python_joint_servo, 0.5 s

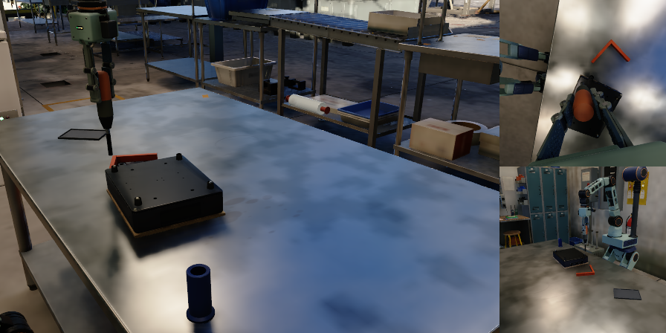R joints 12 11 26 102 -3 68 -106, 458 90 268, 0 3 -100, 86 51 2, 36. Torso joints 281. Base. Camera 85 -1018 532, 54 75 -38, 81 -59 -1
arm.servo_j([0.210, 0.191, 0.448, 1.773, -0.046, 1.185, -1.855])
arm.gripper.move(0.036)
torso.move(0.281)
base.move(0.000, 0.000, 0.000)

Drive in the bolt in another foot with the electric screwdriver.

arm.servo_j([0.211, 0.181, 0.449, 1.785, -0.041, 1.186, -1.856])
arm.gripper.move(0.027)
